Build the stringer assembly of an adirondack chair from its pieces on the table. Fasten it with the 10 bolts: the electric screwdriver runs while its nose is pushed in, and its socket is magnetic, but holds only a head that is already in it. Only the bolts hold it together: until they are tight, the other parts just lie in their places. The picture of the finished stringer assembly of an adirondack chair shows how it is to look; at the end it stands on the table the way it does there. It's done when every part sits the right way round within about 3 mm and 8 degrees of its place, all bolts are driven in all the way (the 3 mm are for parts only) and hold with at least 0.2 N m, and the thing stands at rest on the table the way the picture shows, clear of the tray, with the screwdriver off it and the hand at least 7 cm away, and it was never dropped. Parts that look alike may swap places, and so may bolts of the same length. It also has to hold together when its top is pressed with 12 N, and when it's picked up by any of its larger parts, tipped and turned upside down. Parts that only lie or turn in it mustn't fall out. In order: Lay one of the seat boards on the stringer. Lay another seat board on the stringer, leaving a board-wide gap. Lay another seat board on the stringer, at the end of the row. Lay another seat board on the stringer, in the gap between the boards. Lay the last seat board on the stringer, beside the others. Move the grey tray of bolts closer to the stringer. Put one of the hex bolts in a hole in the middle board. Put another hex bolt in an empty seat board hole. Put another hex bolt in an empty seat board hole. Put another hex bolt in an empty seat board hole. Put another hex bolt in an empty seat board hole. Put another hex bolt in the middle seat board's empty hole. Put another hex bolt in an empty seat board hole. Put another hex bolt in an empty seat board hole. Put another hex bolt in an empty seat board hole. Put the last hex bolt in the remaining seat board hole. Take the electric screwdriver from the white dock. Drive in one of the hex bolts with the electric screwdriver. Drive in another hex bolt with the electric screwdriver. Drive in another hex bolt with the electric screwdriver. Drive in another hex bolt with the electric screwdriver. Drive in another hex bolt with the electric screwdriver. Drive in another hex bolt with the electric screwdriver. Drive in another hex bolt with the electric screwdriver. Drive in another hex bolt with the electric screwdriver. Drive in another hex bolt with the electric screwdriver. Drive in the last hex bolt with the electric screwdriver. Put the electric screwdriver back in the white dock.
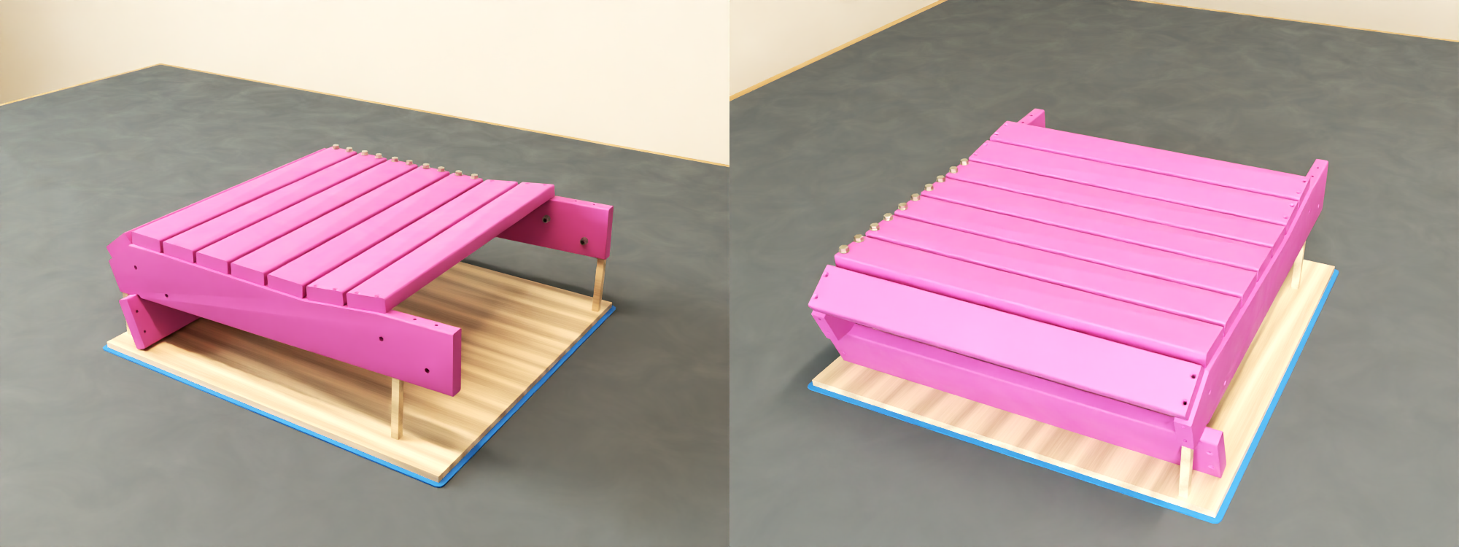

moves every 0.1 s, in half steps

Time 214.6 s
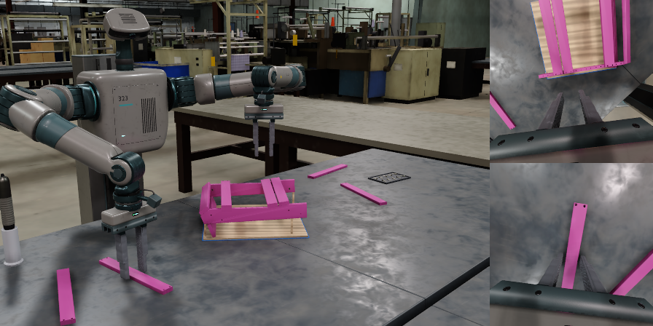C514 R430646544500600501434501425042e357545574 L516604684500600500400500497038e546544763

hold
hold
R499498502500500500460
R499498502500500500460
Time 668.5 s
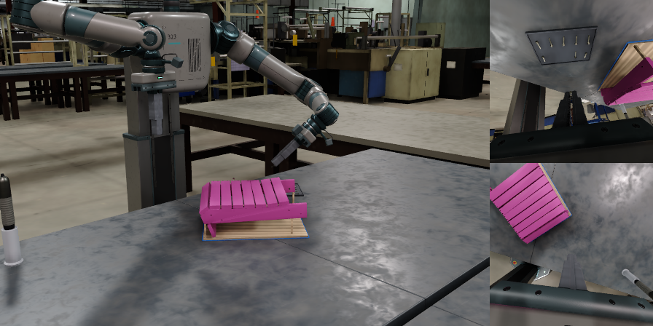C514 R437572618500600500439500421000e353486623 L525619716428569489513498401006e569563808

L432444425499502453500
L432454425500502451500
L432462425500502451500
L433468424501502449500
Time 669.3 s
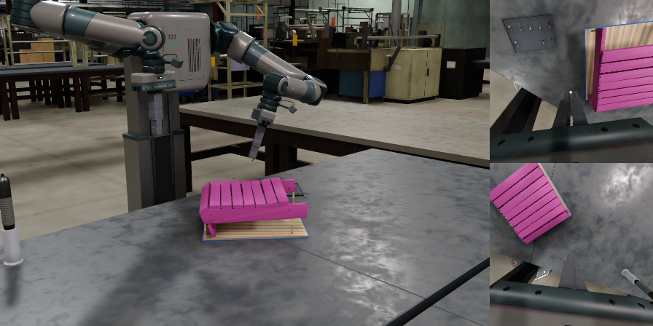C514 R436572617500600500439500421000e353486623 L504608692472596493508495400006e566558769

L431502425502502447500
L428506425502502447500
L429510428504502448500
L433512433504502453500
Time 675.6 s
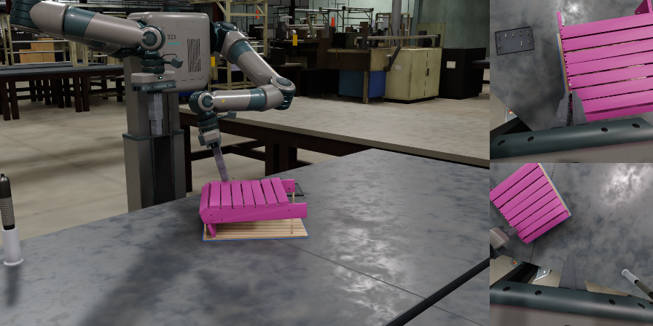C514 R436572617500600500439501421000e353486623 L483621669527596498503498400006e531555723

hold
hold
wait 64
L500498504500500500515
L500498504500500500506
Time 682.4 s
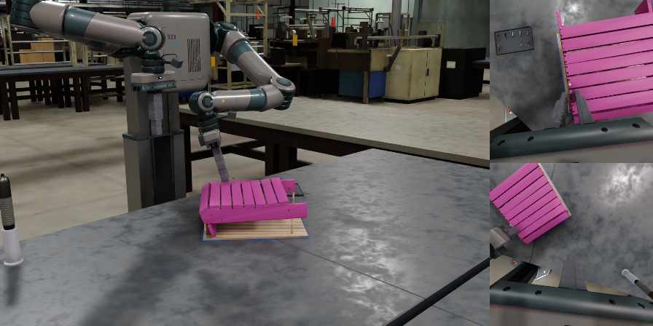C514 R436572617500600500439501421000e353486623 L483621669527596498503498400016e531555723

hold
hold
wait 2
L501496503
L499486502
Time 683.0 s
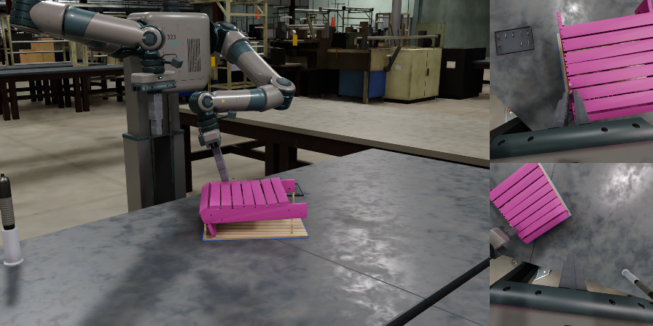C514 R436572617500600500439501421000e353486623 L483621669527596499503498400012e531555723

L503472504499500502500
L511456510499500506500
L521446520497500514500
L538446531498498526500e578484550
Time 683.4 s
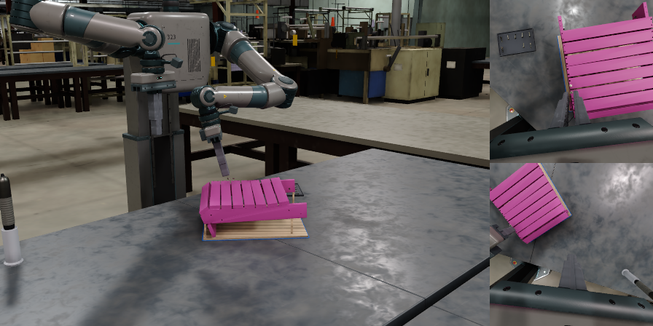C514 R436572617500600500439501421000e353486623 L484616669524597498503497400012e534553724

L552454540497498537500
L562464545498498544500
L565474549496498547504
L566486551497500550500
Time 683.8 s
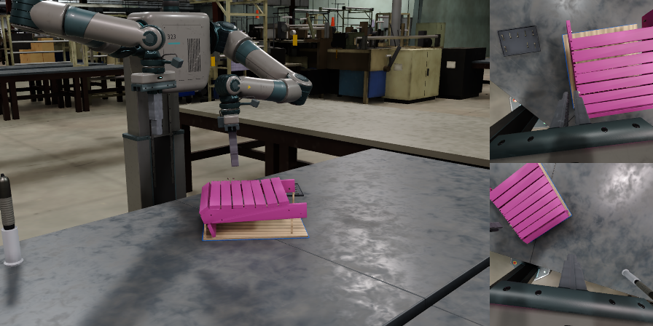C514 R437572617500600500439501421000e353486623 L493610675504600496505496400016e549553738

L567494554496500552497
L568500552496500552500
L570504551496498552500
L569506550496498552500
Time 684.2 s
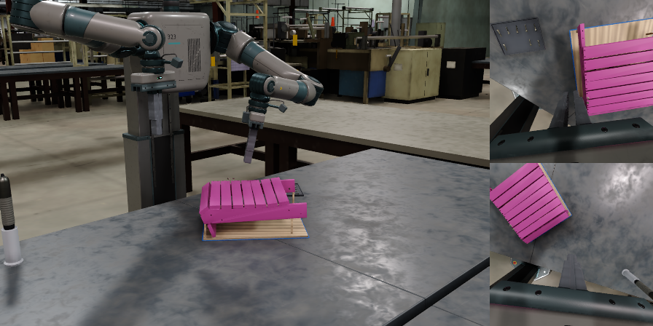C514 R436572617501600500439501421000e353486623 L503610683477597495506496400013e562557759

L569508550497498550500
L569512550499498551500
L570516549499498551500
L570524547498498553500
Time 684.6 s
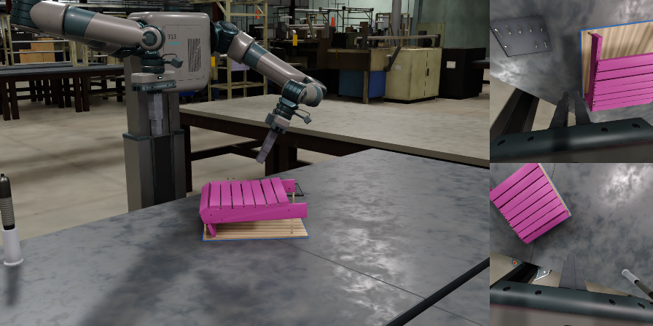C514 R436572617501600500439501421000e353486623 L513611690452587494508497400013e567560777

L571534545496498552500
L572546548497500550500
L570558547497500550500
L569570546498500548500
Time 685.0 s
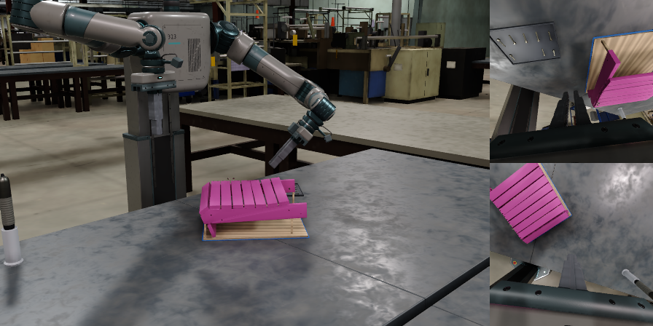C514 R436572617500600500439501421000e353486623 L524618697430571492509498400013e566565787

L562580541498500544500
L549586536498500535500
L535586529500500527500
L520576522500500518500
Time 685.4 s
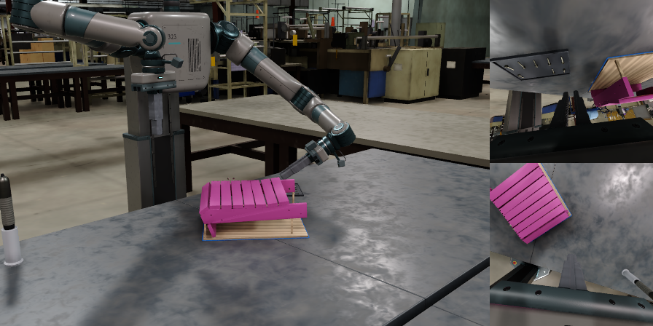C514 R437572617500600500439500421000e353486623 L533630703416554492509499400013e562571786

L509564513
L503548508500500504500
L500534504
hold
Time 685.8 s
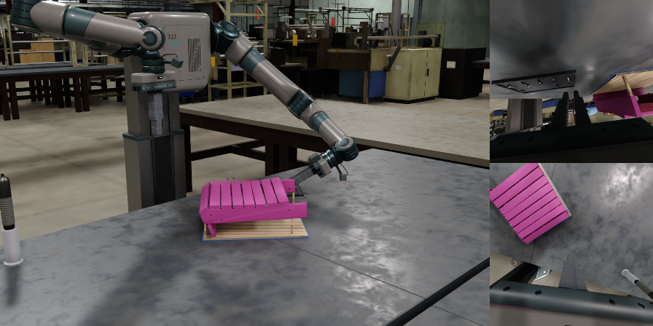C514 R437572617500600500439500421000e353486623 L534639704414550492509499400013e558574782

hold
hold
hold
hold
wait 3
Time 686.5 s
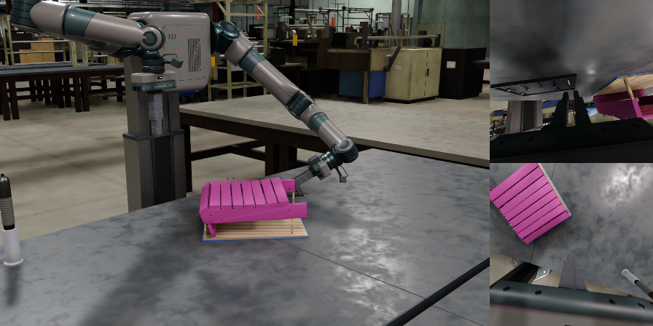C514 R437572617500600500439500421000e353486623 L534640704414550492509499400013e558575781

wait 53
L500500504
L500504504
L502506505500500500497
L501508503500500500506
L501508503
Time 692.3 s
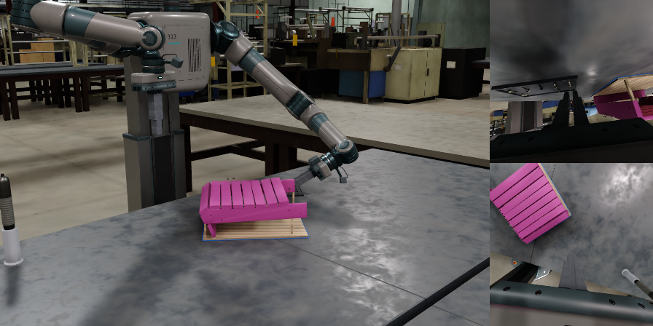C514 R437572617500600500439500421000e353486623 L534641704414550492509499400009e557575781

L500506504
L500504509e502494496
L501502512
L503500513
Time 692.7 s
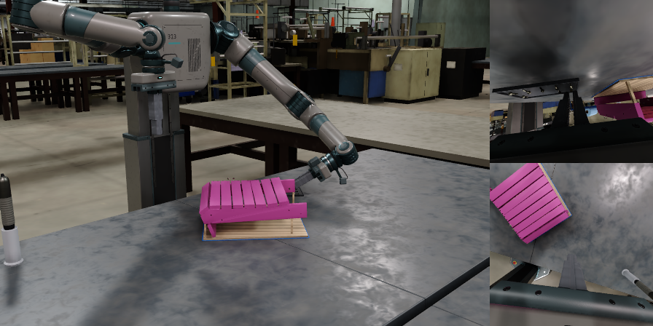C514 R437572617500600500439500421000e353486623 L534643705414550492509500400009e557574781

hold
hold
L501502503
L501502503
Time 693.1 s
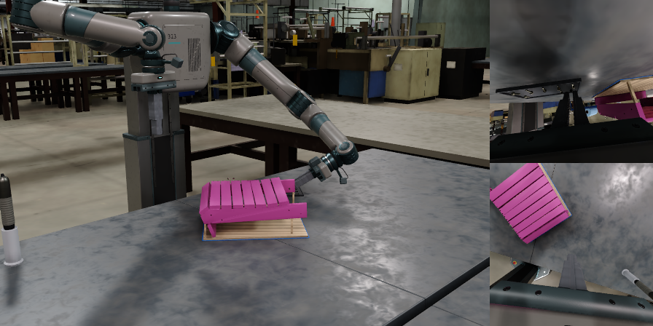C514 R437572617500600500439500421000e353486623 L535643706414550492509499400009e558574781

L501504503
hold
hold
hold
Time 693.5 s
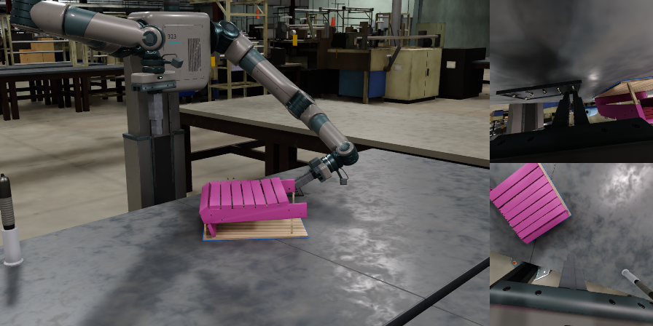C514 R437572617500600500439500421000e353486623 L535643706414550492509500400009e557574781

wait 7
L499498502500500500491
hold
L497498501
hold
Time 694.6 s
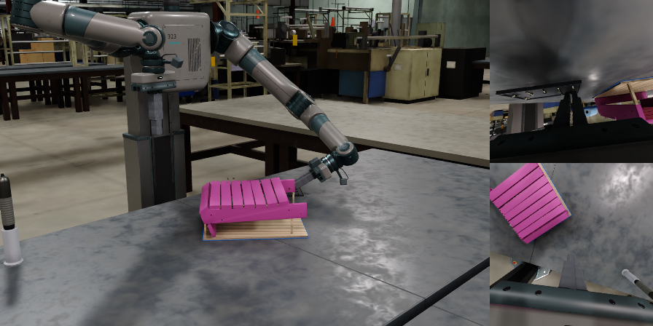C514 R437572617500600500439500421000e353486623 L535643706414550492509500400006e557574781

hold
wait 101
L499496502
L501484503
L501468503
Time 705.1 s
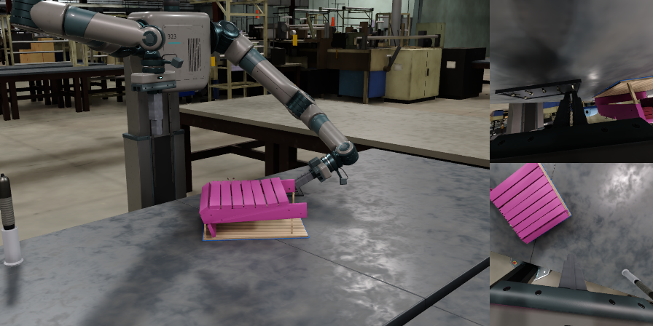C514 R437572617500600500439500421000e353486623 L535643706414550492509500400006e558574781

L499448502499500497500
L492428498500500496500
L479408489502502487500
L464394477504502479500
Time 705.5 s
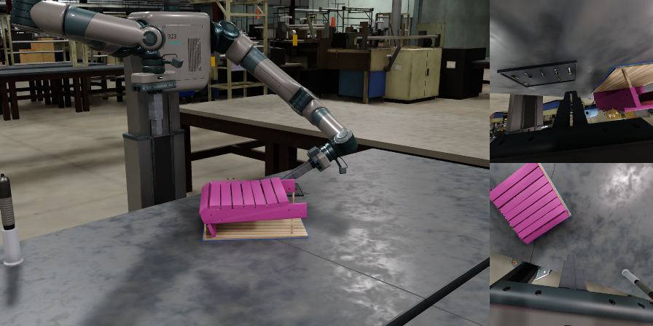C514 R437572617500600500439500421000e353486623 L533632705416554492509500400006e561572786

L451394468506504471500
L439402465507504463500
L433418464507504459500
L430432462507504454500e523452455
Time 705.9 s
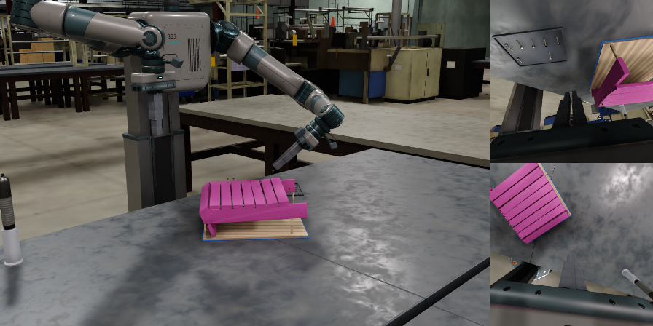C514 R436572617500600500439500421000e353486623 L525618699428569497507502400006e566565787

L428444457506504452500
L425452453506504452500
L423462452506504452500
L423470452509504451500
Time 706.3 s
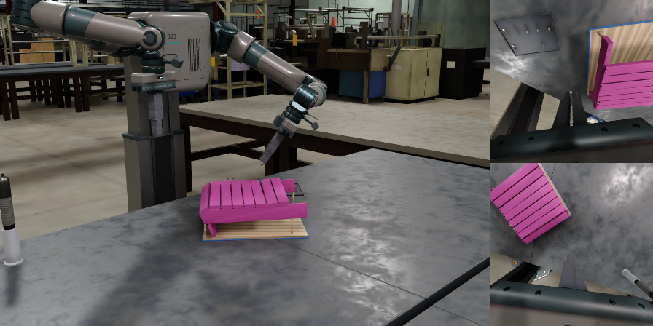C514 R437572617500600500439500421000e353486623 L514611692448585501506505400006e568558776

L423476452507504450500
L423480452507504450500
L423486452507504450500
L425490453507504450500
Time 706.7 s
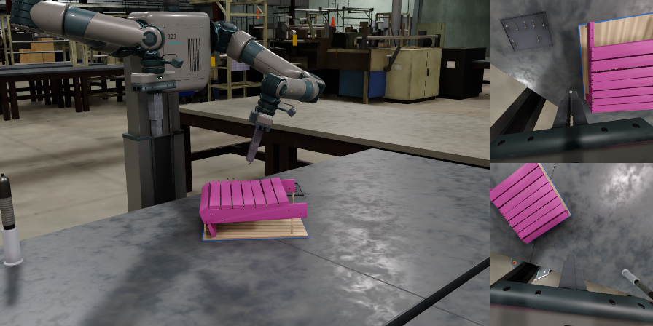C514 R436572617500600500439500421000e353486623 L502608684472596507505509401006e562554757

L428496452507504450500
L430502453506504449500
L430506453506504449500e401456363
L430510456505504451500e398442365
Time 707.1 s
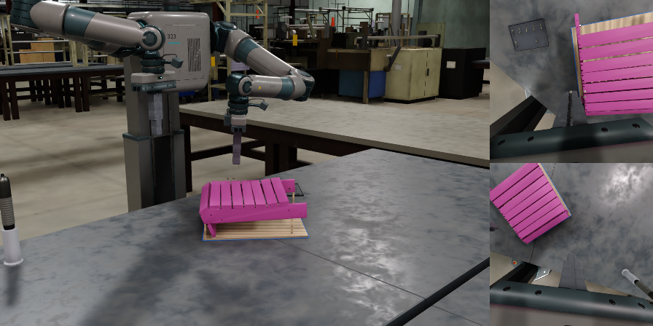C514 R436572617500600500439500421000e353486623 L491609676498599511506512401006e550549735

L434514458506504454500
L440520463505502460500
L451526468504502466500
L461530476502502474500
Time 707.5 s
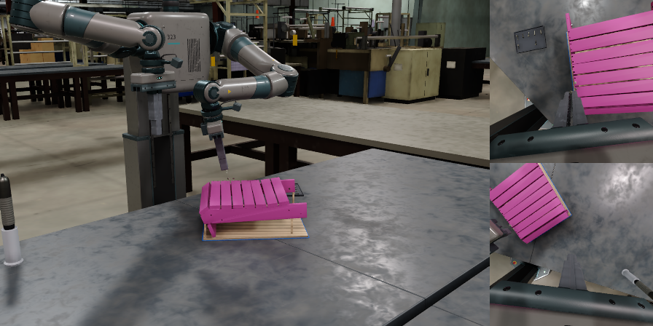C514 R436572617500600500439500421000e353486623 L482613670520597515507514401006e534543718

L474528485500502482500
L487524491
L495516497
hold
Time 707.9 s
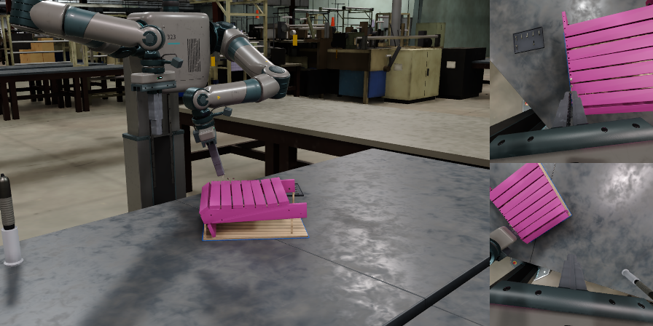C514 R436572617500600500439500421000e353486623 L479616668526596515507513401006e526544714

L499504502500500500500
hold
hold
hold
hold
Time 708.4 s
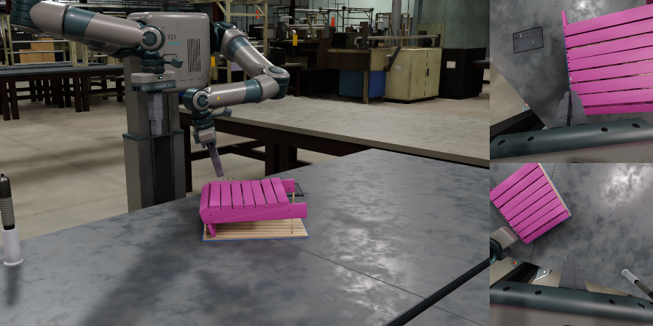C514 R436572617500600500439501421000e353486623 L479617668526596515507514401006e526544714

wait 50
L500500504
L500502504
L500506504
hold
L499506502
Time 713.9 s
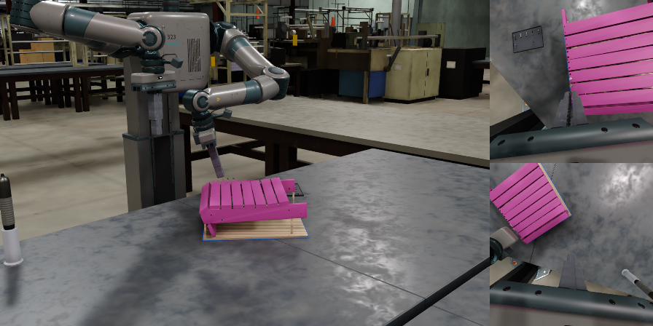C514 R436572617500600500439501421000e353486623 L479618669526596515507514401006e526545715

L499506502
L498506504
L498506504
L501506503
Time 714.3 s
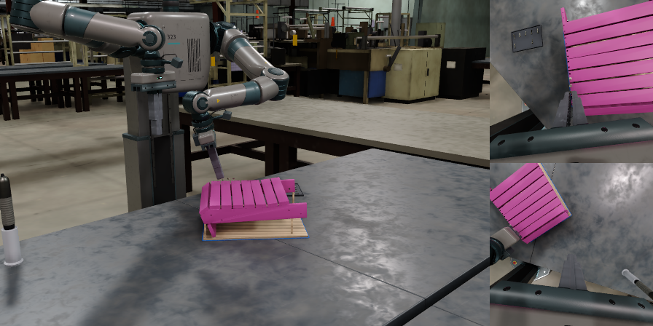C514 R436572617500600500439501421000e353486623 L479619669526595515507514401006e525546715

L501508503e495496497
L501506503
L501504503
L499502502
